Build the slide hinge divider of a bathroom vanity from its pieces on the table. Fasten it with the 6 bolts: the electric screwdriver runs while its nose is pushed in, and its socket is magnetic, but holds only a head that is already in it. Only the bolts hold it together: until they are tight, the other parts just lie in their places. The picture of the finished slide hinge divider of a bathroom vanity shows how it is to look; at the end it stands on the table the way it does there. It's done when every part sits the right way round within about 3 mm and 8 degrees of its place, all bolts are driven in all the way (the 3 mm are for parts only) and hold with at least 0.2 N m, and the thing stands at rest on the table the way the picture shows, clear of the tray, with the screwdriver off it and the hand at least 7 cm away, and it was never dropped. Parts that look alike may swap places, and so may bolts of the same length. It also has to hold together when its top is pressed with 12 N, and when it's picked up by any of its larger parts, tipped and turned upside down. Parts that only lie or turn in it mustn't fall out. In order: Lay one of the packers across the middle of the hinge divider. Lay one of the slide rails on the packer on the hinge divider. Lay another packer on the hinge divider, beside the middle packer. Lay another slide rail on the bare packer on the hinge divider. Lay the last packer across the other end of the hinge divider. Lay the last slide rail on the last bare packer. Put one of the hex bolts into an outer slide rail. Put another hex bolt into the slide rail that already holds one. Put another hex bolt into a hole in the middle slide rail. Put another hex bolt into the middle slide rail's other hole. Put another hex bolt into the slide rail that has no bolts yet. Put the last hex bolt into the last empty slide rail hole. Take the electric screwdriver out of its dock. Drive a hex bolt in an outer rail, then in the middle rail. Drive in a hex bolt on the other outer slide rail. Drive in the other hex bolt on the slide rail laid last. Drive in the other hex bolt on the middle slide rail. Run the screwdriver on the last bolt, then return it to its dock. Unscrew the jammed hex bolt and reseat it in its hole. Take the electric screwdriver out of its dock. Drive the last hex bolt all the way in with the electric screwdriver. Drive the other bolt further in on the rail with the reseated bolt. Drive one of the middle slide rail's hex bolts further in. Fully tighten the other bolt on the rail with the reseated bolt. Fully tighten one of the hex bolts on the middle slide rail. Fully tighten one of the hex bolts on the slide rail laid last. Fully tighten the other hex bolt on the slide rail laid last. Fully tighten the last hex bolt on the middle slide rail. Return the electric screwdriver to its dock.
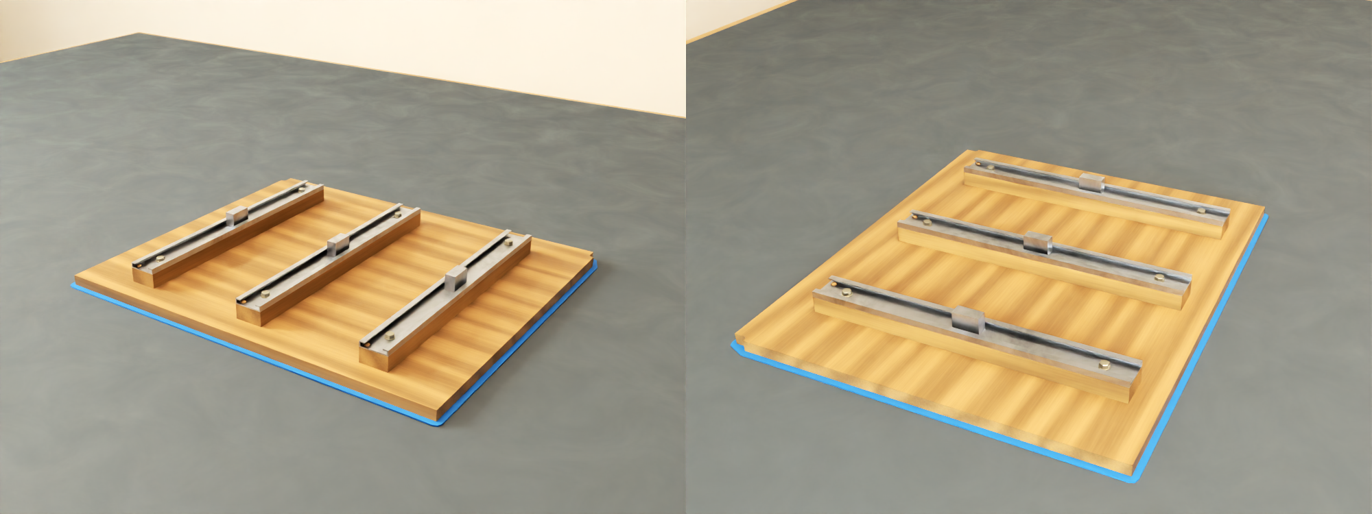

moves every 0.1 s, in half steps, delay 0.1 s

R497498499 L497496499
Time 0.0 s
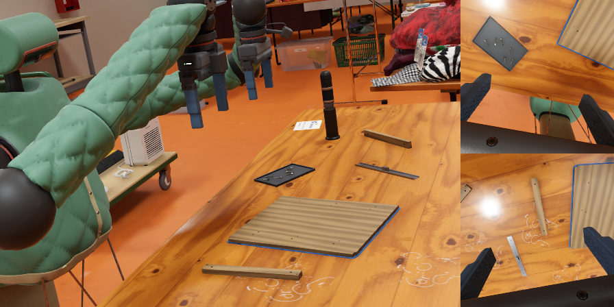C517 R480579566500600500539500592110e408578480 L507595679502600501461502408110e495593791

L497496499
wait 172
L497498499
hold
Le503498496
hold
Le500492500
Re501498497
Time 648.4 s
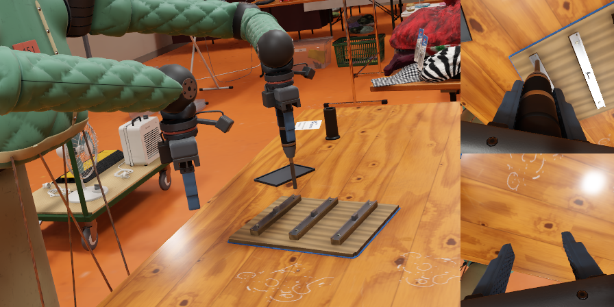C517 R466614552500600499513499401060e381520466 L518619647502600502529501404035e502556773

L493502499
L492504497
L492502497
L491502500
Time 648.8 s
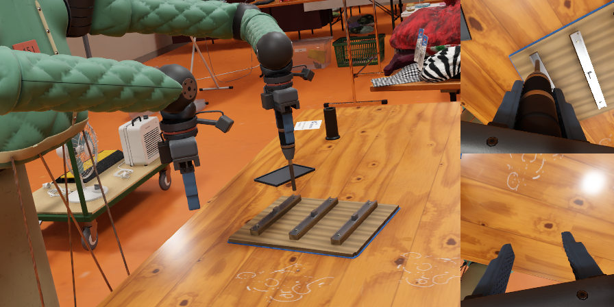C517 R466614552500600499513499401060e381520466 L517620647502600502529501404035e502557773

L491504500
L493504499
L497502499
L498502501
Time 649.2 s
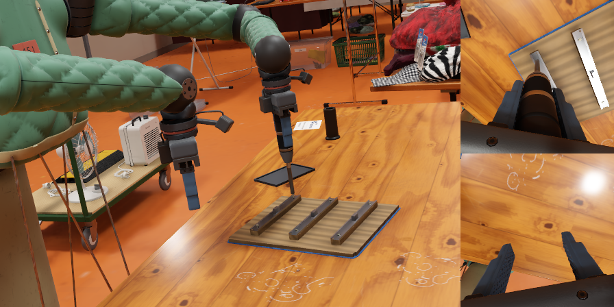C517 R466614552500600499513499401060e381520466 L516622647502600502529501404035e502558773

L498500501
L498500501
hold
L498498501
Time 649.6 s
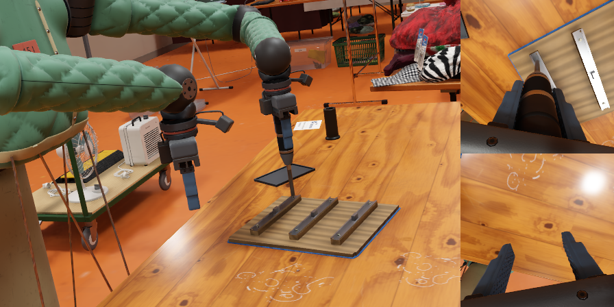C517 R466614552500600499513499401060e381520466 L516623647502600502529501404035e502558773

L498500501
L498502501
L498504501
L497504499
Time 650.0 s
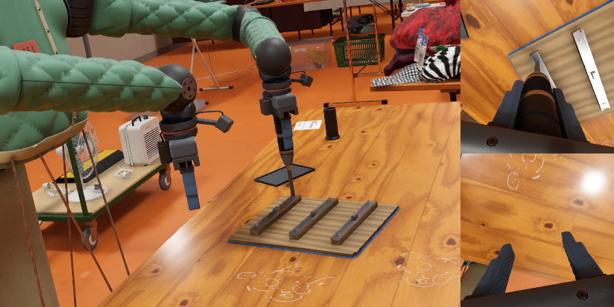C517 R466614552500600499513499401060e381520466 L516623647502600502529501404034e502558773

L498504501
L498504501
L498504501
hold
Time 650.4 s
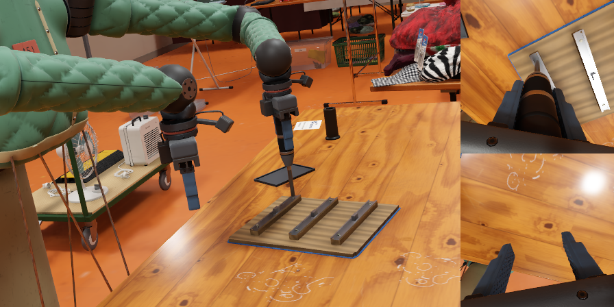C517 R466614552500600499513499401060e381520466 L516624646502600502529501404035e502559772

L498504501
hold
hold
L497504499
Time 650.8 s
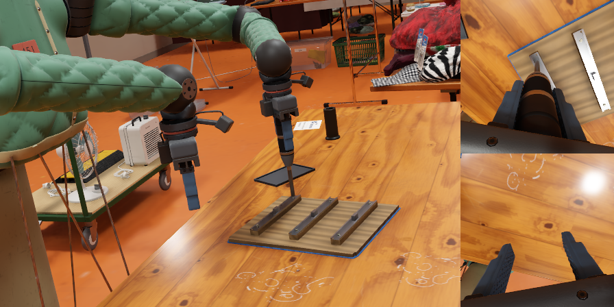C517 R466614552500600499513499401060e381520466 L517624647502600502529501404034e502559772

hold
L497506499
L498504501
hold
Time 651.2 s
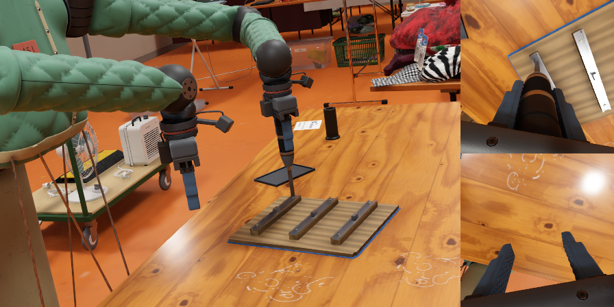C517 R466614552500600499513499401060e381520466 L517624646502600502529502404035e502559772

hold
hold
hold
hold
L496496500
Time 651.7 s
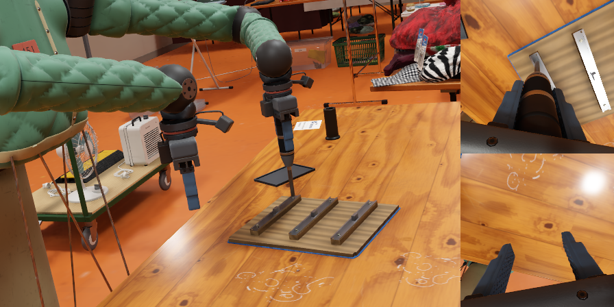C517 R466614552500600499513499401060e381520466 L517624646502600502529502404035e502559772

L496488500
L496480502
L498476501
L500472500
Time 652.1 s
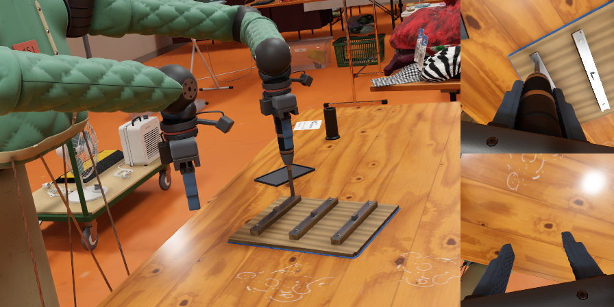C517 R466615552499600499513499401060e381520466 L517622647502600502529501404035e502558773

L501480502
L506486504
L508492503
L508494503
